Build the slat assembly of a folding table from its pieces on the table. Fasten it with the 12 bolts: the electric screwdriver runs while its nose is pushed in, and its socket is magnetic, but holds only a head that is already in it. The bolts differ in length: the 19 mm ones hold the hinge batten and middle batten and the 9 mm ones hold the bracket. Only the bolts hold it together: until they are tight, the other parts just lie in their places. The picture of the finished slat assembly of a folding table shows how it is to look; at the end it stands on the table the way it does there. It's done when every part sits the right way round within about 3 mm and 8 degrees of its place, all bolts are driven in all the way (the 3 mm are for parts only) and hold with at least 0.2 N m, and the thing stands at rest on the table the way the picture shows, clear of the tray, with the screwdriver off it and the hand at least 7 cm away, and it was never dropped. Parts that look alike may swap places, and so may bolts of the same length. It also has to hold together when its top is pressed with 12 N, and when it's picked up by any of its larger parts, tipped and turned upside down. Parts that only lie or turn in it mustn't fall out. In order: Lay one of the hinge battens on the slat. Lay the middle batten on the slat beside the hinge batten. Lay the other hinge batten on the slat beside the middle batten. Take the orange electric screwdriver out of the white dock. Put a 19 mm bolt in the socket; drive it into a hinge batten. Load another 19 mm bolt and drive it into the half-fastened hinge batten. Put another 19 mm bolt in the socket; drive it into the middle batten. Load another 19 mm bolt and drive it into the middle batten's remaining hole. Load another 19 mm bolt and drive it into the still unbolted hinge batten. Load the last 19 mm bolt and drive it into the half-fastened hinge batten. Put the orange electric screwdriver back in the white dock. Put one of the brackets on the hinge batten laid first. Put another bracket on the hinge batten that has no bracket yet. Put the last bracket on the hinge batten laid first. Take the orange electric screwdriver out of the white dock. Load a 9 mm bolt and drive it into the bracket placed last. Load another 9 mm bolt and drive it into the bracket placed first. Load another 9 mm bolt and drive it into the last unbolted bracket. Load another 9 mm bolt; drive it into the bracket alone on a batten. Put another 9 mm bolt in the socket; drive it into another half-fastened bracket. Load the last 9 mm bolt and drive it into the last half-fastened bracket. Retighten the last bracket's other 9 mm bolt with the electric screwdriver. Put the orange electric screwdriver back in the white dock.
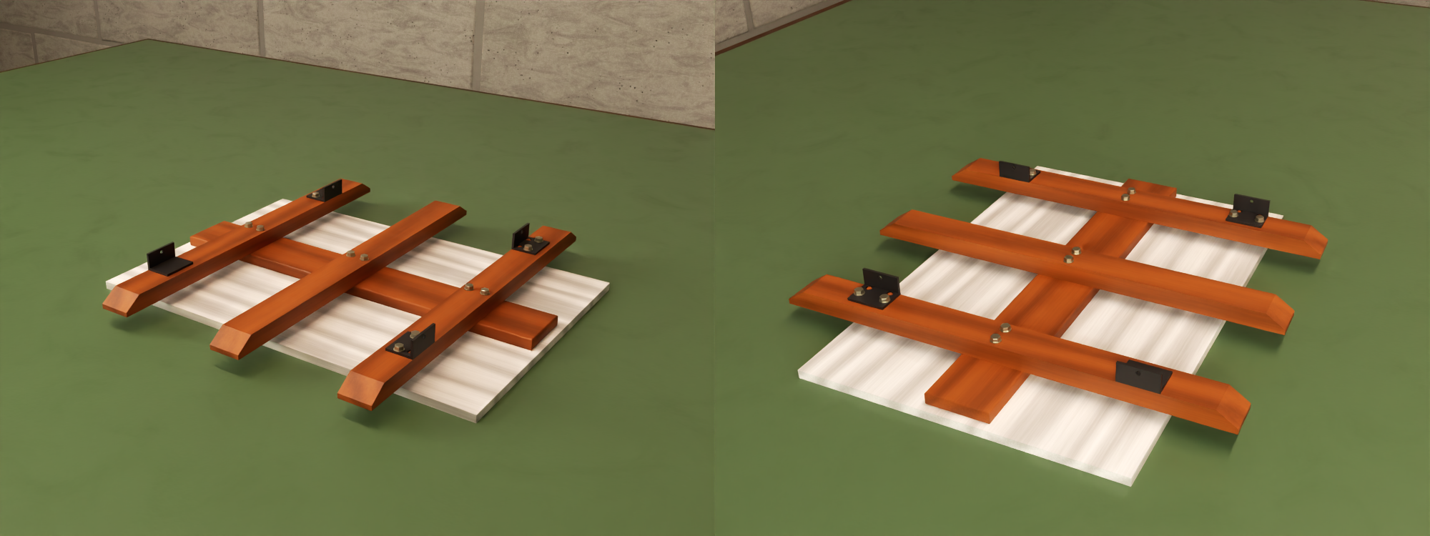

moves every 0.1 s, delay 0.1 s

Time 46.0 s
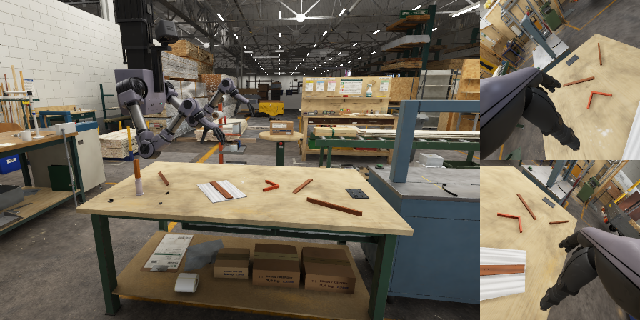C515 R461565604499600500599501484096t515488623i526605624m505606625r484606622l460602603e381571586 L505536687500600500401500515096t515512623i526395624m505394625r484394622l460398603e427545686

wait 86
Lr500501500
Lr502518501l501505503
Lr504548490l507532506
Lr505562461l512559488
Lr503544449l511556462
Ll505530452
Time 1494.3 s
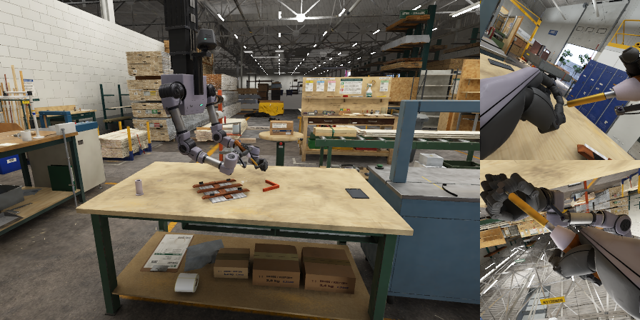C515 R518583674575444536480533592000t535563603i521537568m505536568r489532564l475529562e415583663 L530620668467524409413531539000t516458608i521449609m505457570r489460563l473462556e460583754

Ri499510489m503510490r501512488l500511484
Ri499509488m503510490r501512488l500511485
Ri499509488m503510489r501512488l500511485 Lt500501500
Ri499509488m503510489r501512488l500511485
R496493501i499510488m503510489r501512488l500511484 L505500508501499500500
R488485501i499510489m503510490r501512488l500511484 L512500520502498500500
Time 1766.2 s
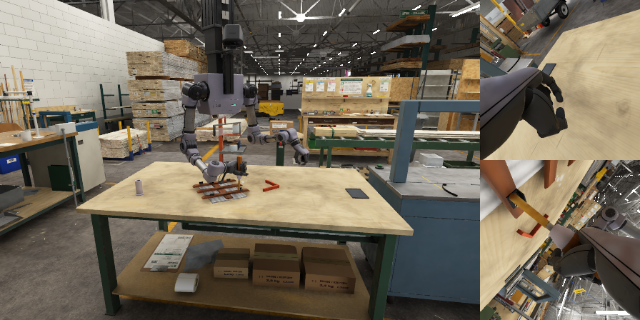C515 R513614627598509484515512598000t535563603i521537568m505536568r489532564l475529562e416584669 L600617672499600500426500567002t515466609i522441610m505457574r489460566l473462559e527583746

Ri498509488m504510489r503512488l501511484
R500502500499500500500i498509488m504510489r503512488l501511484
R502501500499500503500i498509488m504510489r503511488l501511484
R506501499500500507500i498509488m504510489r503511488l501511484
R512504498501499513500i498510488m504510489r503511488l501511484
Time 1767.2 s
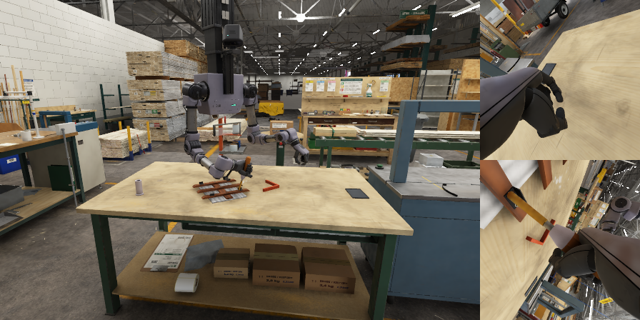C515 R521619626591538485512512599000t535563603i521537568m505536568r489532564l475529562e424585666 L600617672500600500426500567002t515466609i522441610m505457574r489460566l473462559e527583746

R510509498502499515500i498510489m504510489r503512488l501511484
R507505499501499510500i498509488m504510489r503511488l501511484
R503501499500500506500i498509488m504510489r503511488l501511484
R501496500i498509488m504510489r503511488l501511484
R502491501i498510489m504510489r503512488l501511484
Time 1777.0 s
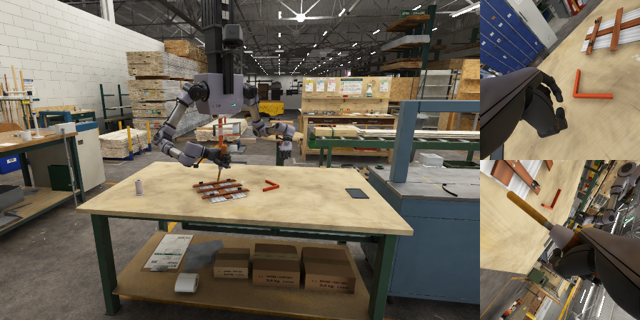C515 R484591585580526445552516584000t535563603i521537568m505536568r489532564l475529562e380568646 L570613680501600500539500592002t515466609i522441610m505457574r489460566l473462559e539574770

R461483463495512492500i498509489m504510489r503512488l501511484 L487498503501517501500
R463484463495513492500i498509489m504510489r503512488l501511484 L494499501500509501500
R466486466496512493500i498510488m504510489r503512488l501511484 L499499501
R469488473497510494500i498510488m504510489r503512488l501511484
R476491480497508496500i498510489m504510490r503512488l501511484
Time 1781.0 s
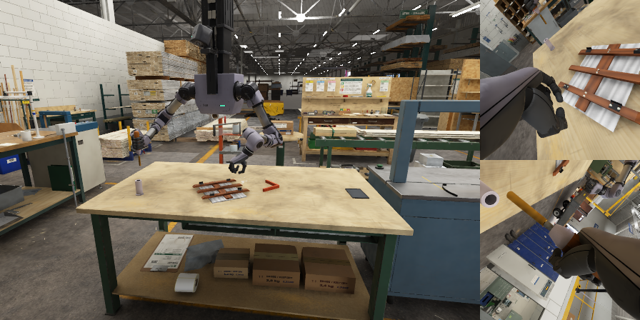C515 R336579637469507405595512470000t535563603i521537568m505536568r489532564l475529561e354549761 L494612609500600500599500489002t515466609i522441610m505457574r489460566l473462559e555575674

Ri498509489m504510490r503512488l501511484
Ri498510489m504510489r503512488l501511484
Ri498510489m504510489r503512488l501511484
Ri498510489m504510490r503512488l501511485
Ri498509489m504510490r503512488l501511485
Ri498509489m504510490r503512488l501511485
Ri498509489m504510489r503512488l501511484
Ri498510489m504510489r503512488l501511484
Ri498510489m504510489r503512488l501511485
Ri498510489m504510490r503512488l501511485
Ri498509489m504510490r503512488l501511485
Ri498509489m504510490r503512488l501511485
Ri498509488m504510489r503512488l501511485
Ri498510488m504510489r503512488l501511484
Ri498510489m504510489r503512488l501511484
Ri498510489m504510490r503512488l501511485
Ri498510489m504510490r503512488l501511485
Ri498510489m504510490r503512488l501511485
Ri498510489m504510490r503512488l501511485
Ri498510489m504510489r503512488l501511485
Ri498510489m504510489r503512488l501511485
Ri498510489m504510489r503512488l501511485
Ri498510489m504510490r503512488l501511485
Ri498510489m504510490r503512488l501511485
Ri498510489m504510490r503512488l501511485
Ri498509489m504510489r503512488l501511484
Ri498509489m504510489r503512488l501511484
Ri498510489m504510489r503512488l501511485
Ri498510489m504510490r503512488l501511485
Ri498510489m504510490r503512488l501511485
Ri498509489m504510490r503512488l501511485
Ri498509489m504510489r503512488l501511485
Ri498510489m504510489r503512488l501511485
Ri498510489m504510489r503512488l501511485
Ri498510489m504510490r503512488l501511485
Ri498509489m504510490r503512488l501511485
Ri498509489m504510490r503512488l501511485
Ri498510489m504510489r503512488l501511485
Ri498510489m504510489r503512488l501511484
Ri498510489m504510489r503512488l501511484
Ri498509489m504510490r503512488l501511485
Ri498509489m504510490r503512488l501511485
Ri498510489m504510490r503512488l501511485
Ri498510489m504510489r503512488l501511485
Ri498510489m504510489r503512488l501511485
Ri498509489m504510489r503512488l501511485
Ri498509489m504510490r503512488l501511485
Ri498510489m504510490r503512488l501511485
Ri498510489m504510490r503512488l501511485
Ri498510489m504510489r503512488l501511485
Ri498509489m504510489r503512488l501511484
Ri498509489m504510489r503512488l501511484
Ri498510489m504510490r503512488l501511485
Ri498510489m504510490r503512488l501511485
Ri498510489m504510490r503512488l501511485
Ri498509489m504510489r503512488l501511485
R500501498i498509488m504510489r503512488l501511485
R500505490i498509488m504510489r503512488l501511485
R500510482i498510489m504510490r503512488l501511485
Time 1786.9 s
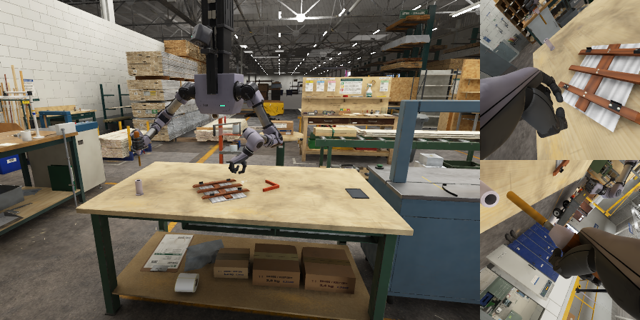C515 R336580636469507405595512470000t535563603i521537568m505536568r489532564l475529562e354549761 L494612609500600500599500489002t515466609i522441610m505457574r489460566l473462559e555575674

R502514477i498510489m504510490r503512488l501511485
R503516476i498510489m504510490r503512488l501511485
R503517477502499500500i498510489m504510489r503512488l501511485
R502517478i498510489m504510489r503512488l501511485
R501518480i498510489m504510489r503512488l501511485
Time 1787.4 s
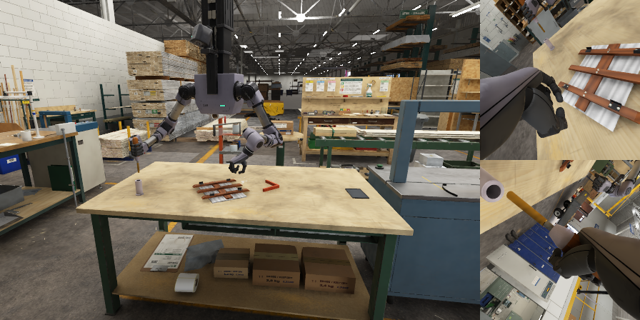C515 R337588625469507405595512470000t535563603i521537568m505536568r489532564l475529562e363565748 L494612609500600500599500489002t515466609i522441610m505457574r489460566l473462559e555575674

R501520482i498510489m504510490r503512488l501511485
R501523490i498510489m504510490r503512488l501511485
R500526497i498510489m504510490r503512488l501511485
R500529501i498509489m504510489r503512488l501511485
R500529500i498509489m504510489r503512488l501511485
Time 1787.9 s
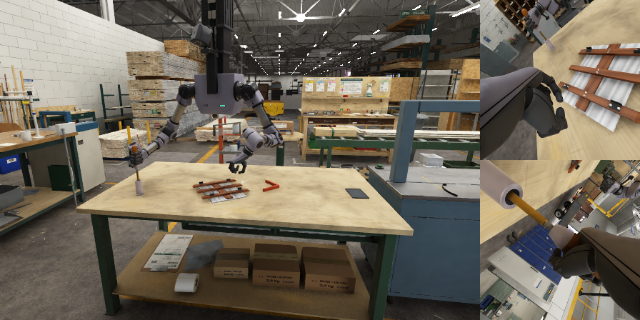C515 R338600619470507405595512471000t535563603i521537568m505536568r489532564l475529562e369573737 L494612609500600500599500489002t515466609i522441610m505457574r489460566l473462559e555575674

R499526500i498510489m504510489r503512488l501511485
R498522499i498510489m504510490r503512488l501511485
R498512500i498510489m504510490r503512488l501511485
R500504500i498509489m504510490r503512488l501511485
Ri498509489m504510489r503512488l501511485
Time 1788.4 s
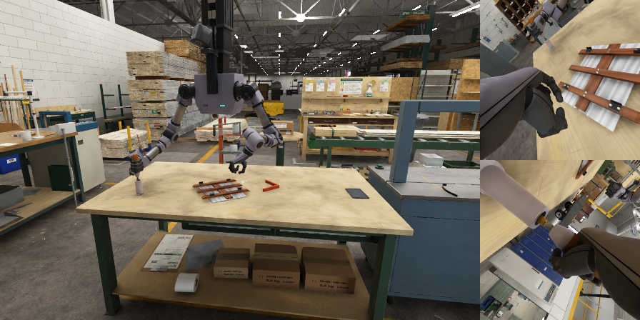C515 R337610619470507405595512471000t535563603i521537568m505536568r489532564l475529562e373576731 L494612609500600500599500489002t515466609i522441610m505457574r489460566l473462559e555575674

Ri498510489m504510489r503512488l501511485
R500499499501500499500i498510489m504510489r503512488l501511485
Ri498510489m504510490r503512488l501511485
Ri498510489m504510490r503512488l501511485
Ri498510489m504510490r503512488l501511485
Ri498509489m504510489r503512488l501511485
R499499500i498509489m504510489r503512488l501511485
Ri498510489m504510489r503512488l501511485
Ri498510489m504510490r503512488l501511485
Ri498510489m504510490r503512488l501511485
Ri498510489m504510490r503512488l501511485
Ri498510489m504510489r503512488l501511485
R500501500i498510489m504510489r503512488l501511485
R500503500i498510489m504510489r503512488l501511485
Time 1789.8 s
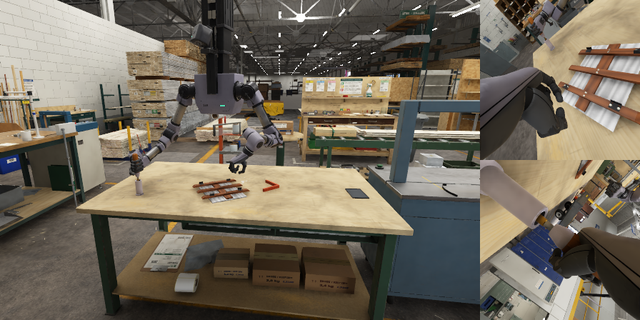C515 R337610619470507405595512471000t535563603i521537568m505536568r489532564l475529562e373576731 L494612609500600500599500489002t515466609i522441610m505457574r489460566l473462559e555575674

R501505499i498510489m504510490r503512488l501511485
R501506499i498510489m504510490r503512488l501511485
R501506499i498510489m504510490r503512488l501511485
R500505499i498510489m504510489r503512488l501511485
R499506499i498509489m504510489r503512488l501511485
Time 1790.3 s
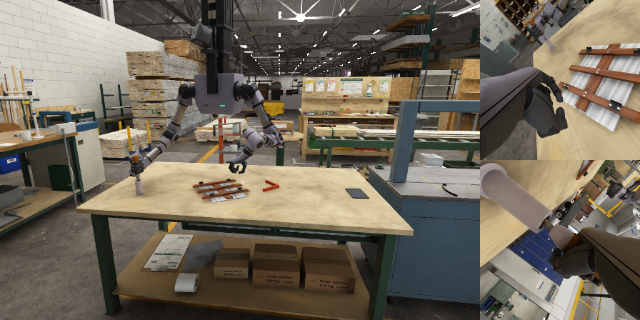C515 R338613619470507405595512471000t535563603i521537568m505536568r489532564l475529562e374576730 L494612609500600500599500489002t515466609i522441610m505457574r489460566l473462559e555575674

R499506499i498509489m504510489r503512488l501511485
R500505500i498510489m504510490r503512488l501511485
R500505500i498510489m504510490r503512488l501511485
R499505500i498510489m504510490r503512488l501511485
R499506499i498510489m504510490r503512488l501511485
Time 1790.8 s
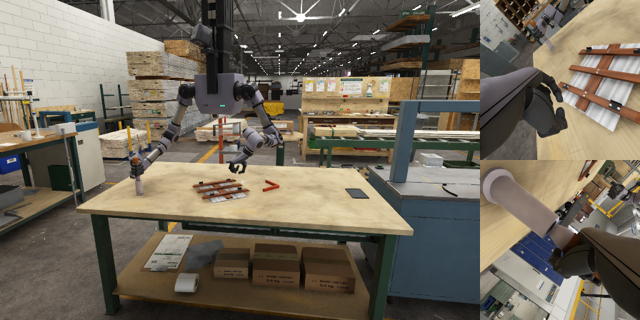C515 R338616619470507405595512471000t535563603i521537568m505536568r489532564l475529562e375577727 L494612609500600500599500489002t515466609i522441610m505457574r489460566l473462559e555575674

R500506499i498510489m504510489r503512488l501511485
R501506500i498509489m504510489r503512488l501511485
R500505500i498509489m504510489r503512488l501511485
R499503500i498510489m504510490r503512488l501511485
R499499500i498510489m504510490r503512488l501511485
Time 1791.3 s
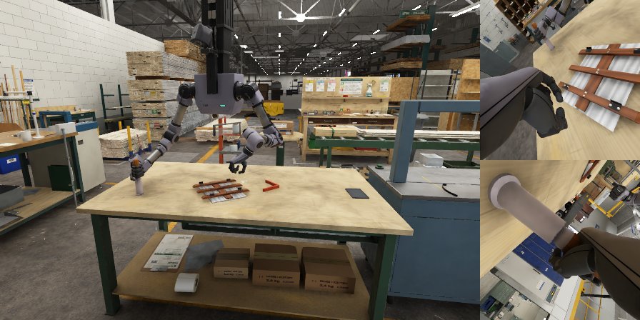C515 R338618618470508405595511471000t535563603i521537568m505536568r489532564l475529562e375577726 L494612609500600500599500489002t515466609i522441610m505457574r489460566l473462559e555574674

Ri498510489m504510490r503512488l501511485
Ri498509489m504510489r503512488l501511485
Ri498509489m504510489r503512488l501511485
Ri498510489m504510489r503512488l501511485
Ri498510489m504510490r503512488l501511485
R499500500500500500500t499502499i500501498m500501498r500501498l499503496
Rt499498503i500499505m500501500
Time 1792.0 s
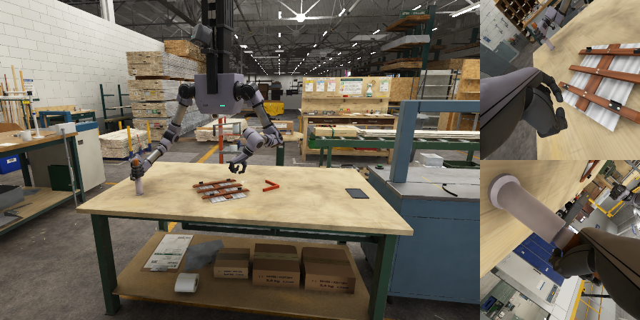C515 R338618618469508405595511470000t535563603i521537568m505536568r489532564l475529562e375577726 L494612609500600500599500489002t515466609i522441610m505457574r489460566l473462559e555575674

Rt498484513i499501530m500501514r500501505l499503497
Rt495458523i501527553m500524544r500511534l500501512
Rt487443518i504561551m500552553r497542554l496522539
Rt484449508i505561528m500562539r495564548l489558542
Rt487464498i504542503m500542514r495558523l486569524
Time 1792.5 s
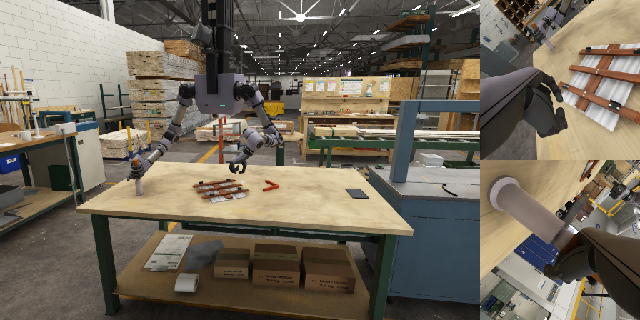C515 R338618619469508405595511470018t530526626i522562622m505555613r489541600l475532580e375577726 L494612609500600500599500489002t515466609i522441610m505457574r489460566l473462559e555575674

Rt491481496i502516497m500524501r497532503
Rt495490497i501507498m500512499r499514498l497516495
Rr499509498l499506497
R501500503l499504498
R506500511
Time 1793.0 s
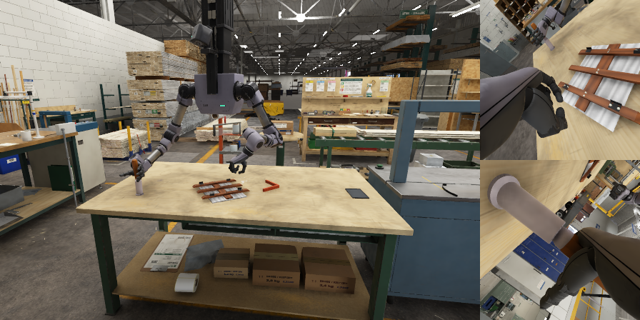C515 R338618619469508405595511470096t515488623i526604625m505605626r484603622l461597606e375577726 L494612609500600500599500489002t515466609i522441610m505457574r489460566l473462559e555575674

R511500523
R517500536r500501500
R519500543
R519499546
R517499544
